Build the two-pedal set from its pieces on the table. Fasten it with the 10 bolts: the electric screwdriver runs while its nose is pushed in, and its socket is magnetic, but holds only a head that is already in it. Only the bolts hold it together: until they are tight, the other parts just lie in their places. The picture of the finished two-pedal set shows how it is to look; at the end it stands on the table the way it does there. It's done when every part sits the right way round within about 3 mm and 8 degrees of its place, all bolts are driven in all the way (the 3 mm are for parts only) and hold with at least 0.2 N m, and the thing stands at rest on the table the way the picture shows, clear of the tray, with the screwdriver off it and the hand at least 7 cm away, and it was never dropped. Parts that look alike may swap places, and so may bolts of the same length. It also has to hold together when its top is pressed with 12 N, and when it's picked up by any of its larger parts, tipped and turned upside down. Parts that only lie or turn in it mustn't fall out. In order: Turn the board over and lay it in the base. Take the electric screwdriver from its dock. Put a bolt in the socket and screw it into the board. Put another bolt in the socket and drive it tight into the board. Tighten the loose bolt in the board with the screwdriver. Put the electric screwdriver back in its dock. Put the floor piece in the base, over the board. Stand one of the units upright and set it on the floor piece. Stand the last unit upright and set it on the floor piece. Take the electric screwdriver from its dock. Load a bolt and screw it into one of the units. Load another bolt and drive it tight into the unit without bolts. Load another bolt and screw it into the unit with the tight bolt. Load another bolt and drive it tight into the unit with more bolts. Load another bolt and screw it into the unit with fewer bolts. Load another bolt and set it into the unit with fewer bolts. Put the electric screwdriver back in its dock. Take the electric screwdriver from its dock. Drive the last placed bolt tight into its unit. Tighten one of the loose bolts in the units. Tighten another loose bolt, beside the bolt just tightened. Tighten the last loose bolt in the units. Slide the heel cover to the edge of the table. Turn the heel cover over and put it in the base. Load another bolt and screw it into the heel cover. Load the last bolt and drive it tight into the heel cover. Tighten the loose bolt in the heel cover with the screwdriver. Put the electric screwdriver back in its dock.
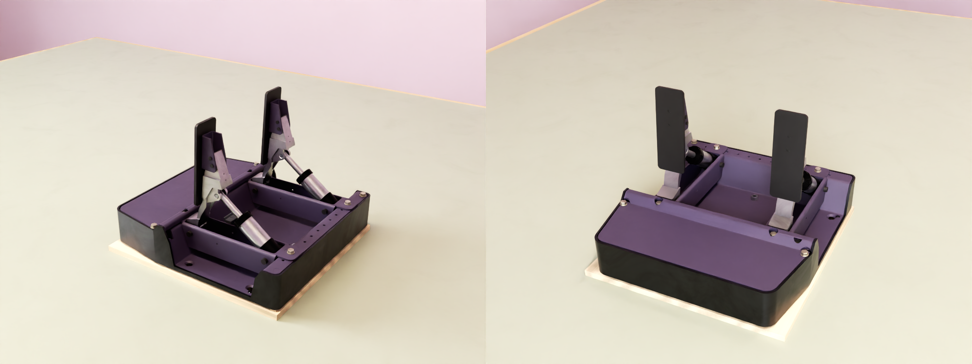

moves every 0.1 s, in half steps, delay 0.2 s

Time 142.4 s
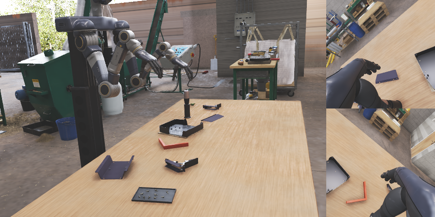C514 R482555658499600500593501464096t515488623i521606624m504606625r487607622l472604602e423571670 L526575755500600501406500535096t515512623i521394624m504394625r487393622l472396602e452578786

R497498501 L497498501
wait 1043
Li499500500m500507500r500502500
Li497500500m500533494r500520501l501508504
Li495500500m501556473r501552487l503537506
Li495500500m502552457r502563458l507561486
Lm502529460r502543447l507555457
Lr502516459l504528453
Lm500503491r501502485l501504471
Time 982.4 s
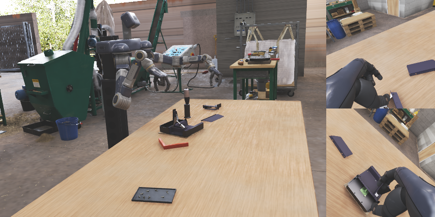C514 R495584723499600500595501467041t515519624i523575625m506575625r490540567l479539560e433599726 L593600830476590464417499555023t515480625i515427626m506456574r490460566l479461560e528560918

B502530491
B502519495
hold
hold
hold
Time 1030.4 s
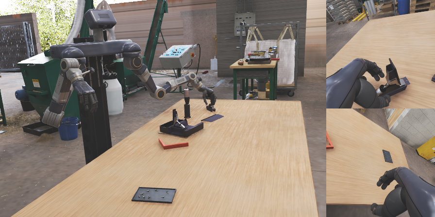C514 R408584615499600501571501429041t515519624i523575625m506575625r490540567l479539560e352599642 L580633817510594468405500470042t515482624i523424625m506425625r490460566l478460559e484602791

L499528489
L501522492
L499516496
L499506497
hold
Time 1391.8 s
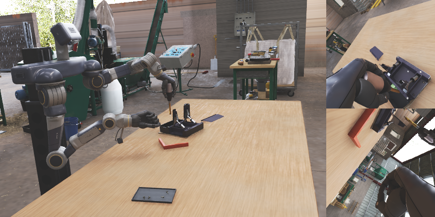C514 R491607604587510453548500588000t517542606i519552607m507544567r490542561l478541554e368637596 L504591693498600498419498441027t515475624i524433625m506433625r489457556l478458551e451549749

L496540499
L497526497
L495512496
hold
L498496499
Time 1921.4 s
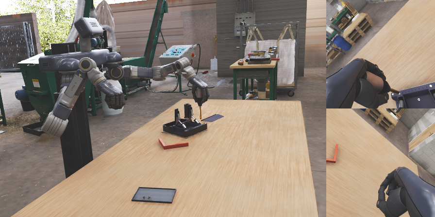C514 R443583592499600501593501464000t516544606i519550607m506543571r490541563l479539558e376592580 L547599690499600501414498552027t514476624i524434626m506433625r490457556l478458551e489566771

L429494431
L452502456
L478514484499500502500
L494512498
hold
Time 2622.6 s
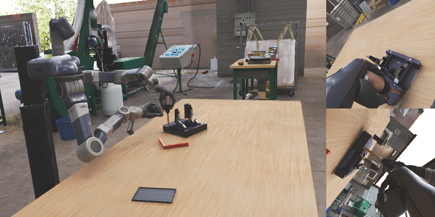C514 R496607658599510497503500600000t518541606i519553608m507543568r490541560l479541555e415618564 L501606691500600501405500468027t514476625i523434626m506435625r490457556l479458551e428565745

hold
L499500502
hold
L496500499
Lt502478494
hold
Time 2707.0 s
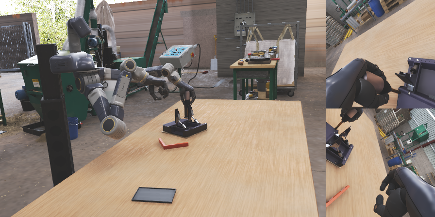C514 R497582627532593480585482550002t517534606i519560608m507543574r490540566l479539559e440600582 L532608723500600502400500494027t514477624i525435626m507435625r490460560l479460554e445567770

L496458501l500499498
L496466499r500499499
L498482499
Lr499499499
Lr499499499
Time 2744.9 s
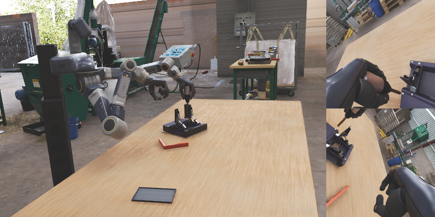C514 R497582627532593480585482550002t517534606i519560608m507543574r490540566l479539559e441600582 L533600723500600502400500494027t514477624i524436626m506435626r490457556l478458551e445563770

hold
Lt503477494
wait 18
Lt502477494
hold
hold
Lt503477494
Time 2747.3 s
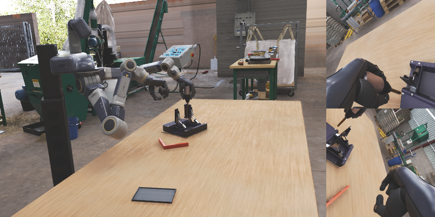C514 R497582627532593480585482550002t517534606i519560608m507543574r490540566l479539559e441600582 L533600723500600502400500494027t514477624i524435626m506435626r490457556l478458551e445563770

hold
hold
hold
hold
hold
hold
hold
hold
hold
hold
hold
hold
hold
hold
hold
hold
hold
hold
hold
hold
hold
Lt504477494
hold
hold
hold
hold
Lt503477494
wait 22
Lt502477494
hold
hold
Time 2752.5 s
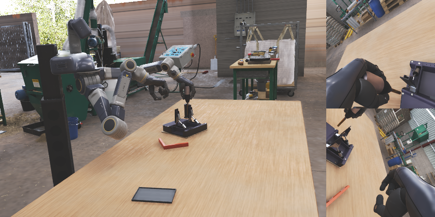C514 R497582627532593480585482550002t517534606i519560608m507543574r490540566l479539559e441600582 L533600723500600502400500494027t514477625i524435626m506435626r490457556l478458551e445563770

Lt503477494
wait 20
Lt504477494
hold
hold
hold
hold
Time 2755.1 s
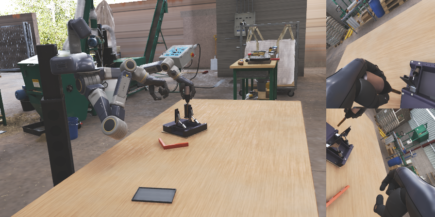C514 R497582627532593480585482550002t517534606i519560608m507543574r490540566l479539559e441600582 L533600723500600502400500494027t514477625i524435626m506435626r490457556l478458551e445563770

hold
Lt503477494
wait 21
Lt502477494
hold
hold
Lm500509496
Lt503477494
hold
Li497513496
hold
Lm500508497
hold
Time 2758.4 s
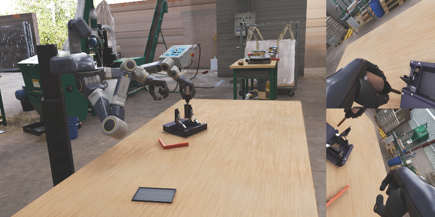C514 R497582627532593480585482550002t517534606i519560608m507543574r490540566l479539559e441600582 L533600723500600502400500494027t513477624i524436626m507435625r490457556l478458551e445563770

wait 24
Lt504477494
hold
hold
hold
Lt503477494
hold
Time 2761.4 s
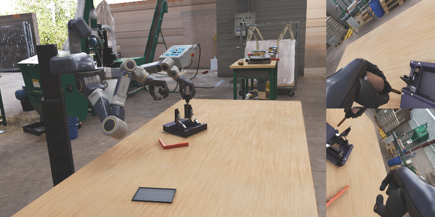C514 R497582627532593480585482550002t517534606i519560608m507543574r490540566l479539559e441600582 L533600723500600502400500494027t514477625i523435626m507435626r490457556l478458551e445563770

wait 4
Li499513496
hold
Lt502477493
hold
hold
Lt503477494
hold
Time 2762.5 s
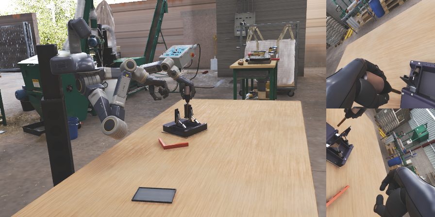C514 R497582627532593480585482550002t517534606i519560608m507543574r490540566l479539559e441600582 L533600723500600502400500494027t514477624i525436626m507435626r490457556l478458551e445563770

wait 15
Lt504477494
hold
hold
Li497513496
hold
hold
hold
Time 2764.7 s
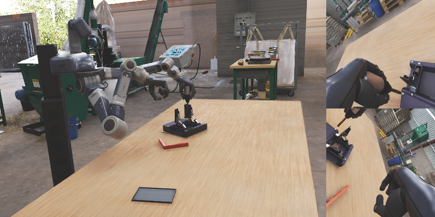C514 R497582627532593480585482550002t517534606i519560608m507543574r490540566l479539559e441600582 L533600723500600502400500494027t514477624i524435626m507435626r490457556l478458551e445563770

hold
hold
Lt503477494
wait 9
Lm499509496
Li498512496
hold
Lt502477494m499508497
hold
hold
hold
hold
hold
hold
hold
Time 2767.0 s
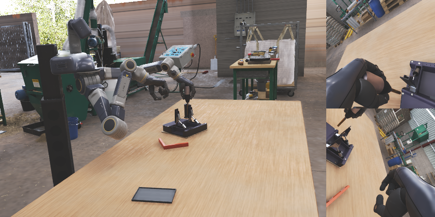C514 R497582627532593480585482550002t517534606i519560608m507543574r490540566l479539559e441600582 L533600723500600502400500494027t514477624i524435626m506435625r490457556l478458551e445563770

hold
hold
hold
hold
hold
hold
hold
hold
hold
hold
hold
hold
hold
hold
hold
hold
hold
hold
Lt502477493
hold
hold
Lt502477494
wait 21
Li498513496
hold
hold
hold
hold
hold
hold
hold
hold
hold
Lt503477493
hold
hold
Lt503477494i497513496
hold
hold
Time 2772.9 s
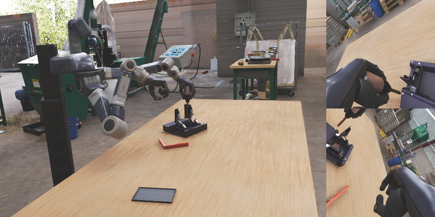C514 R497582627532593480585482550002t517534606i519560608m507543574r490540566l479539559e441600582 L533600723500600502400500494027t513477624i524435626m506435625r490457556l478458551e445563770

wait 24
Lt502477494
hold
hold
hold
hold
hold
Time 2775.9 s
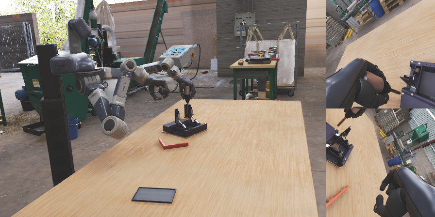C514 R497582627532593480585482550002t517534606i519560608m507543574r490540566l479539559e441600582 L533600723500600501400500494027t513477624i523435626m506435625r490457556l478458551e445563770

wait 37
Li498512497
hold
hold
Li498513496
hold
hold
hold
hold
hold
hold
hold
hold
hold
hold
hold
hold
hold
hold
hold
hold
hold
hold
hold
hold
hold
hold
hold
hold
hold
hold
hold
hold
hold
hold
hold
hold
hold
hold
hold
hold
L496494511
L498488529500496500500
L501482553498494499500
L501476577498492499500e481490530
Re499500502 L500474593500490500500
L500472597501488498500
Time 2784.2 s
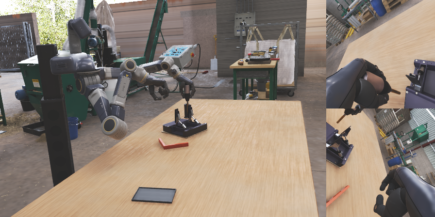C514 R497582627532593480585482550002t517534606i519560608m507543574r490540566l479539559e440600582 L533598731500600501400500491027t513477624i523435626m506435625r490457556l478458551e442562774

L500472597501488498500e479488531
L500470597500488500500
L500470597500488500500
L502470598500488500500
L502476585501490498500e489484513
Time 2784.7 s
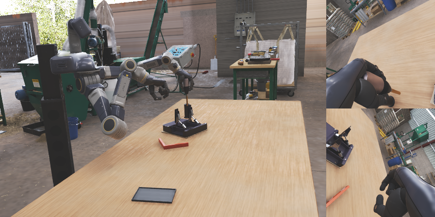C514 R497582627532593480585482550002t517534606i519560608m507543574r490540566l479539559e440600582 L533591755500600501402500481027t513477624i523435626m506435625r490457556l478458551e437559781

L501490558501494498500
L499506534
L497526520500498500500
L497542514
L497560508500498500500
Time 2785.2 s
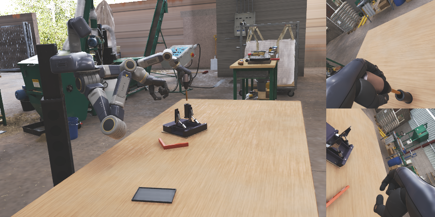C514 R497582627532593480585482550002t517534606i519560608m507543574r490540566l479539559e440600582 L534588774501600501403501474027t513477624i523435626m506435625r490457556l478458551e434558785

L498564506
L497560503e496528501
L496554501
L496554499
L496546501
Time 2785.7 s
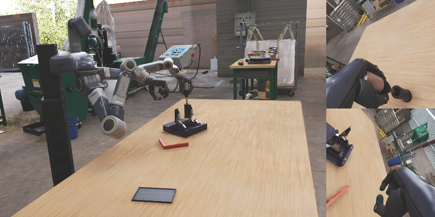C514 R497582627532593480585482550002t517534606i519560608m507543574r490540566l479539559e440600582 L534606777500600501404501473027t513477624i523435626m506435625r490457556l478458551e432567786

L497530501
L498514499
L496506499
L496500499
hold
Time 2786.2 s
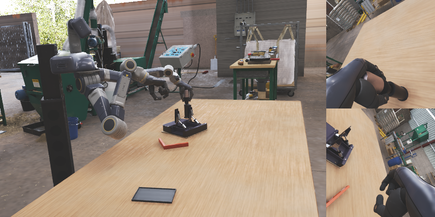C514 R497582627532593480585482550002t517534606i519560608m507543574r490540566l479539559e440600582 L534616777500600501404501473027t513477624i523435626m506435625r490457556l478458551e431572785

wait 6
Li499513496
hold
hold
hold
Lm500508497
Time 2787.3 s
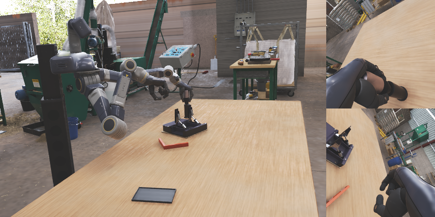C514 R497582627532593480585482550002t517534606i519560608m507543574r490540566l479539559e440600582 L534616777500600501404501473027t513477624i524436626m506435625r490457556l478458551e431572785

hold
L498498499
hold
L498500499
Lt503478494i497512496
L498502499t501489498i499506499m500504499
Lt500501500i501500500m500499500
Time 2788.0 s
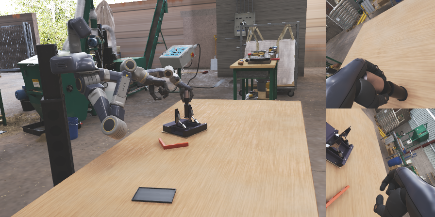C514 R497582627532593480585482550002t517534606i519560608m507543574r490540566l479539559e440600582 L534616777500600501404501473027t513477624i525436626m506435626r490457556l478458551e431572785

L496498499t500502500i501498500m500498500
Lt500503500i500497500m500497500
Lt500503500i499497500m500497500
Lt501507500i500489499m500491500r500502502l500501501
Li499489499m500490500r500501504l500501503
